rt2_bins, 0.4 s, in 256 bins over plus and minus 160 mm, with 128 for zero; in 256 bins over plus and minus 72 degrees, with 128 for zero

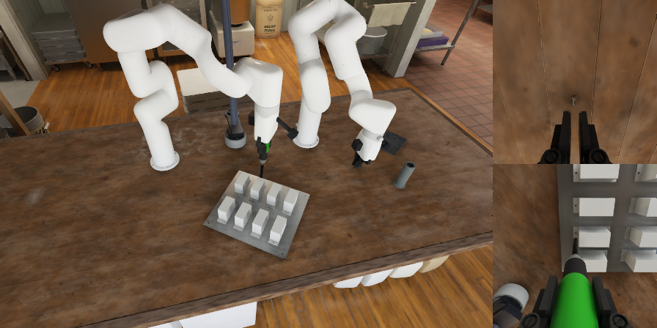R 301 48 989, -1 0 -100, 79 -61 -1, 34. L 293 467 806, -1 -6 -100, 100 0 -1, 8. Camera 989 -172 1624, -68 16 -71, 22 98 0

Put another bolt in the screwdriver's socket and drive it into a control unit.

0 128 128 128 128 128 128 255 128 127 115 128 128 128 229
